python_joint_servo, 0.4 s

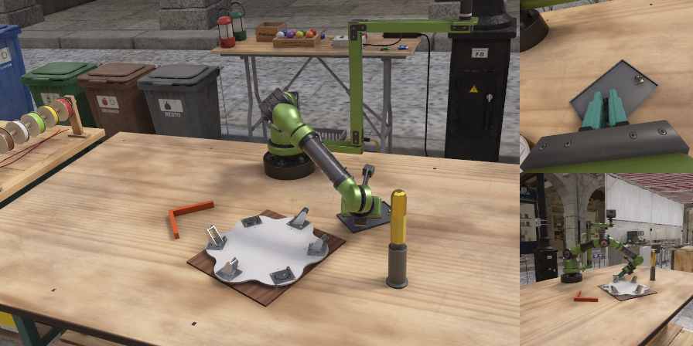R joints -15 66 41 74 -43 110 8, 250 302 24, -75 -12 -65, -15 99 0, 14. Camera 1436 589 783, -80 -39 -45, -39 92 -10
arm.servo_j([-0.265, 1.158, 0.716, 1.284, -0.754, 1.915, 0.131])
arm.gripper.move(0.014)

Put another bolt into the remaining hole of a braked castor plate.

arm.servo_j([-0.316, 1.338, 0.677, 1.030, -0.894, 2.340, -0.145])
